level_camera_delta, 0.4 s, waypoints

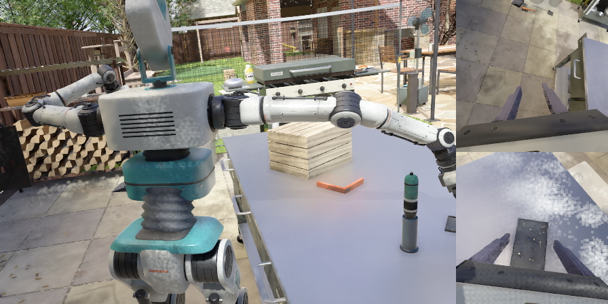R 668 586 1007, 35 91 -23, -56 0 -83, 118. L -497 320 1693, 2 87 50, 89 -25 39, 55. Base. Camera 1380, -3 29 96, 99 11 0

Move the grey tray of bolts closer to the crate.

R502517501499499500500 L500500500 B500500500
